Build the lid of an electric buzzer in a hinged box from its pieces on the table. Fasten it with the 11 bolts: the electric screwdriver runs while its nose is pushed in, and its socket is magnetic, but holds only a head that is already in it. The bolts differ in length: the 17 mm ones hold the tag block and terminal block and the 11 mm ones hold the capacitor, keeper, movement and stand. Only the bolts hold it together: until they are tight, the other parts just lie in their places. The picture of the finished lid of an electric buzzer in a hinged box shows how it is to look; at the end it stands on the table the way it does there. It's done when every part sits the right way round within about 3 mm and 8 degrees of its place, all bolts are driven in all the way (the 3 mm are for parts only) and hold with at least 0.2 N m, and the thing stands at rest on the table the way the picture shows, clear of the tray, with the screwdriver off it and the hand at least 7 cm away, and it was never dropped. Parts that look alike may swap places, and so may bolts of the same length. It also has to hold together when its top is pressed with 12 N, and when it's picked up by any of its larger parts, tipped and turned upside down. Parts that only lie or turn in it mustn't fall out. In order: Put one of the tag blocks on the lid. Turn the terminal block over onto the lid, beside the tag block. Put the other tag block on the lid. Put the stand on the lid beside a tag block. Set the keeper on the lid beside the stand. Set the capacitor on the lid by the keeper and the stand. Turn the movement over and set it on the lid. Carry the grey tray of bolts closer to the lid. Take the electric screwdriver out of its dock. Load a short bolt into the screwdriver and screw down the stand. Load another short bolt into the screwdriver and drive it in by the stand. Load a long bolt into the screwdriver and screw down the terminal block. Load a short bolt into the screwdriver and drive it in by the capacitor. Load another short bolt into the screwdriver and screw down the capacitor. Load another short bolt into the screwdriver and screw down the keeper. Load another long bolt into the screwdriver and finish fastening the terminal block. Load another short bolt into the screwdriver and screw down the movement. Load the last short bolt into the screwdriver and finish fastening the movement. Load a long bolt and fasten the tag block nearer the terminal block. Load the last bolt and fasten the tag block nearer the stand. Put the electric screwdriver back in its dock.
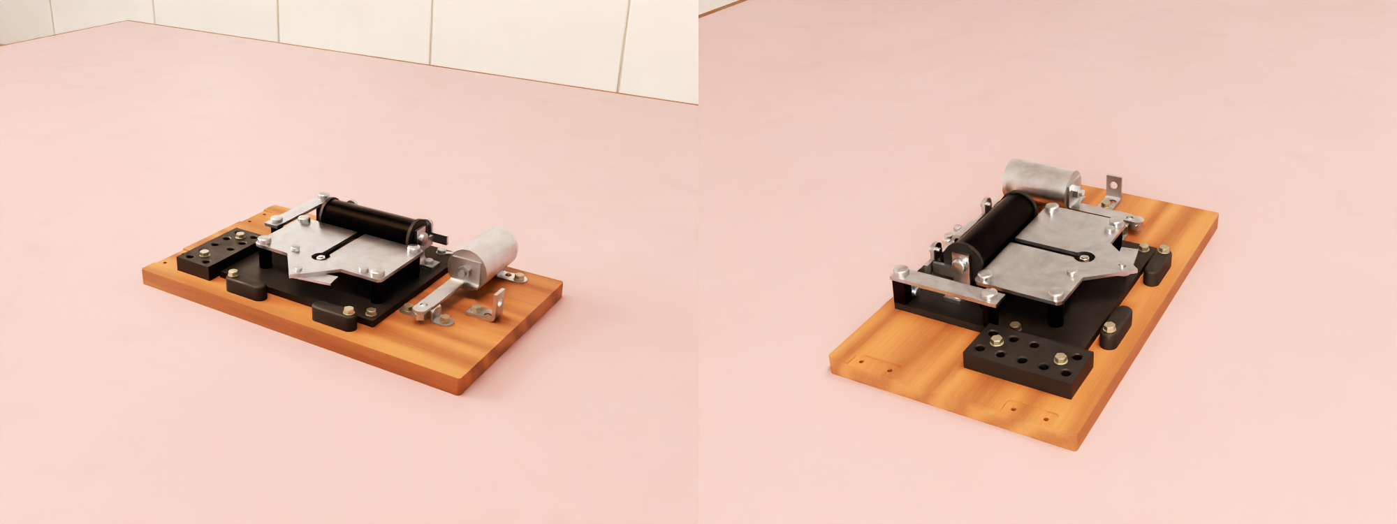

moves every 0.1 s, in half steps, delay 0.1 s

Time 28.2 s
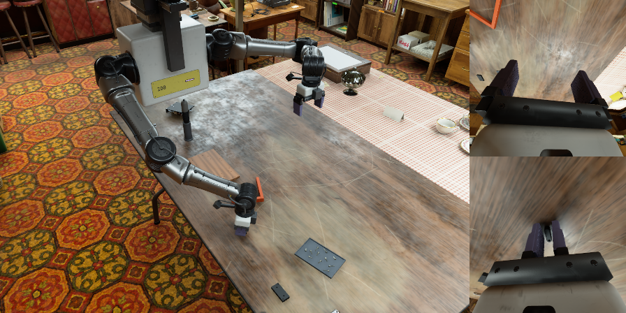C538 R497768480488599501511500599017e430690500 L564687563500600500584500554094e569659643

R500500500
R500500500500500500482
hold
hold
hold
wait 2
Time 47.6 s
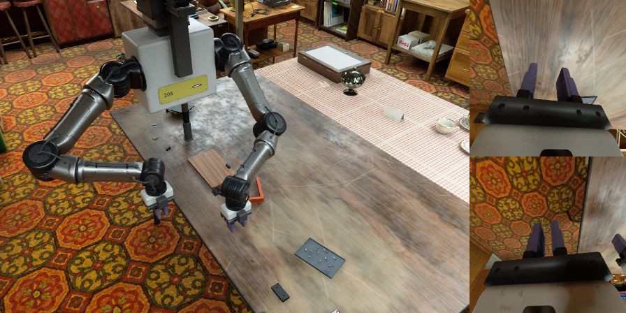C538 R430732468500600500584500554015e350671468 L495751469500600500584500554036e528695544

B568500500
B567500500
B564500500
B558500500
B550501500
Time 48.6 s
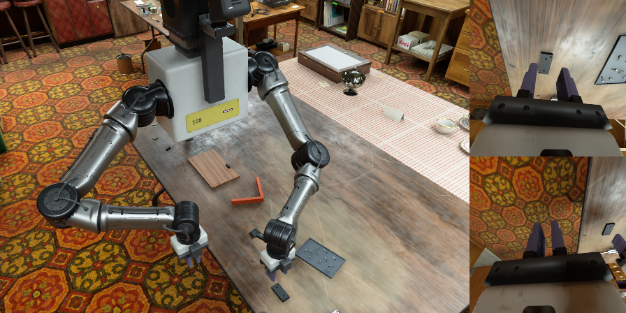C538 R460732421500600500584500554015e380671422 L525750422500600500584500554036e557695498

hold
hold
hold
hold
hold
hold
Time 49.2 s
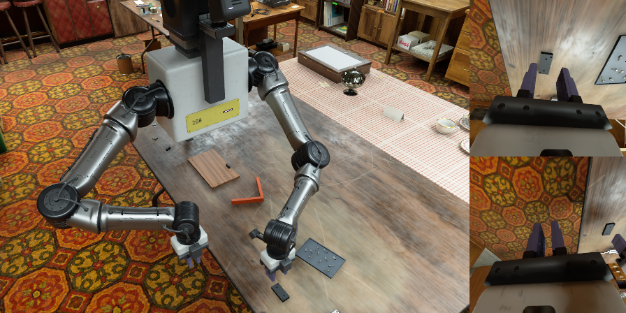C538 R460732422500600500584500554015e380671422 L525750423500600500584500554036e557695498

hold
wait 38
L499514497
L500536496
L499550494
L500550496
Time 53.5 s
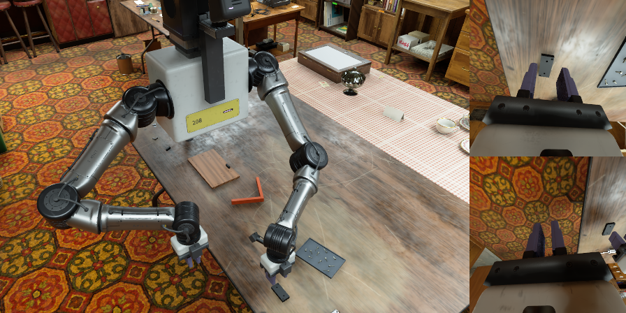C538 R460732422500600500584500554015e380671422 L525755422500600500584500554036e556696498

L501540498
L500528500
L500516500
hold
hold
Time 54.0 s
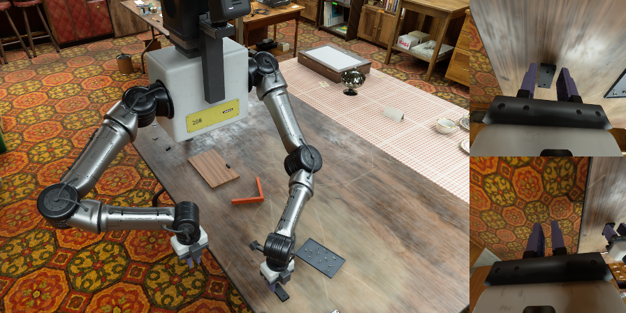C538 R460732422500600500584500554015e380671422 L525763422500600500584500554036e551699497

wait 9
L500502500
L500510500
L500518500
L500520500
L502518501
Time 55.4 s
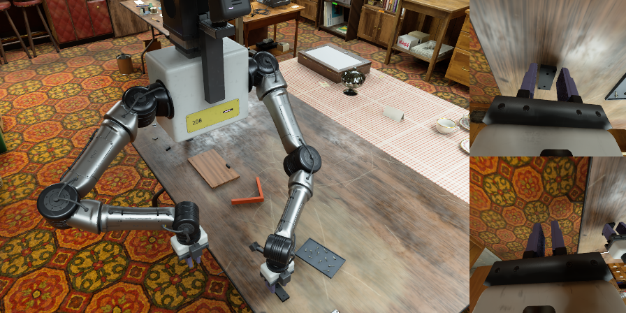C538 R460732422500600500584500554015e380671422 L525765422500600500584500554036e550699497

L499512502
hold
hold
L503500499500498500464
hold
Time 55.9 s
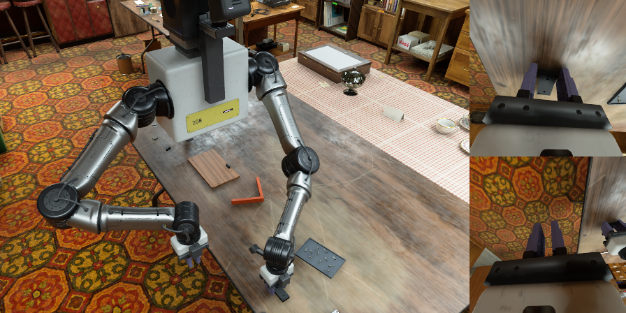C538 R460732422500600500584500554015e380671422 L525768422500600500584500554036e549700497

L500500500
hold
hold
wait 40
R502500501501498498521 L500496500
R517496503503488492500 L500474500
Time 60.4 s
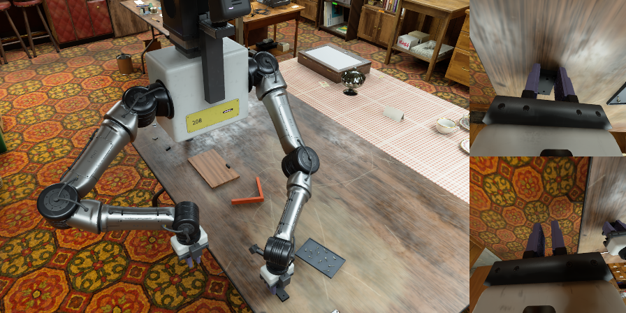C538 R460732422500600500584500554015e380671422 L525768422500600500584500555028e549700497

R534492507508476484500 L502448501499500502500
R550488510509464475500 L504426505496496510500e549484512
R560488514510456469500 L508416510494488517500
R568486516509450463500 L513422517487480532500
R566484515507452462500 L513438525482472543500
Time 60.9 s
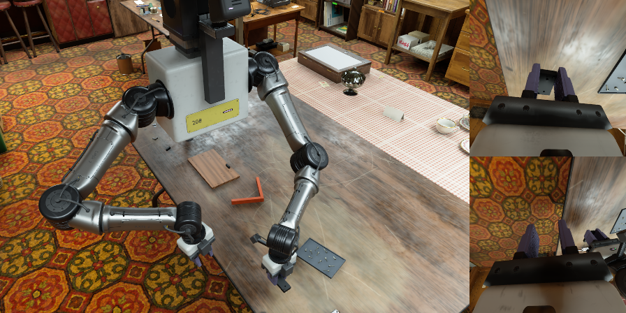C538 R470730424516598508567484572036e382672421 L526754423494600497581506558028e558697500

R566484515504452460500 L516450531483468550500
R566482515500454458500 L515450528483468553500
R564482514499456457500 L517450525487470555500
R564482514495456455500 L516450527488472556500
R564482514492458453500 L518450528492474559500
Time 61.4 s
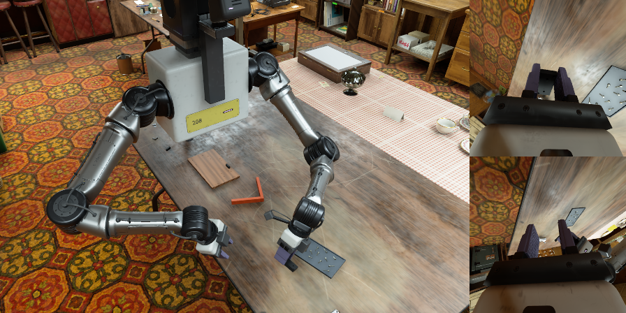C538 R488726428543587523521465591036e386676421 L530739429457587477552545572028e572705519

R563482516491462454500 L517448529494476560500e516528569
R566480515487464452500 L520448529495476561500
R566480515486464451500 L520446529498478560500
R564482514484468450500e529532506 L520446529499482563500
R563480513483470447500 L521446530500486564500
